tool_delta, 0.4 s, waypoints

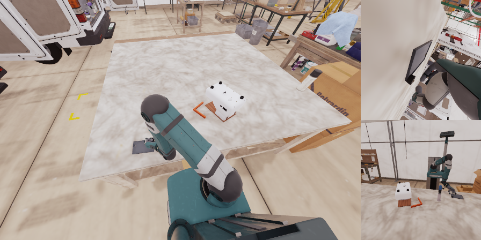R -202 760 410, -16 39 91, -98 8 -20, 7, tips 18 31 106, 18 63 108, 7 44 74. Base. Camera 800, 0 80 60, 100 0 0

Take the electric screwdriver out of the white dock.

R498498500505526513501t500500500i500500500m500500500 B500500500
